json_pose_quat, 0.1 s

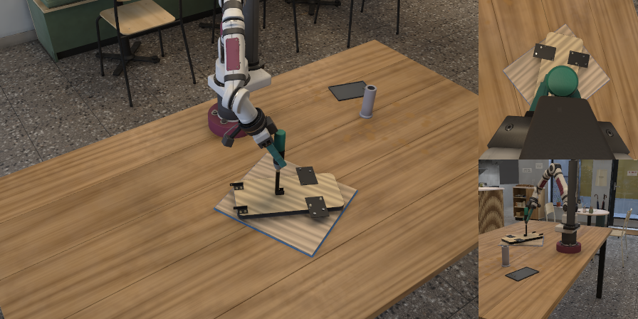R 386 -97 163, 17 46 -87, 94 -35 0, 30. Camera 1183 -754 1045, -63 42 -65, 55 83 0
{"arm": {"position": [0.386, -0.097, 0.163], "rotation": [0.144, -0.793, -0.554, -0.210], "gripper": 0.030}}

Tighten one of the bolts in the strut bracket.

{"arm": {"position": [0.386, -0.097, 0.166], "gripper": 0.000}}
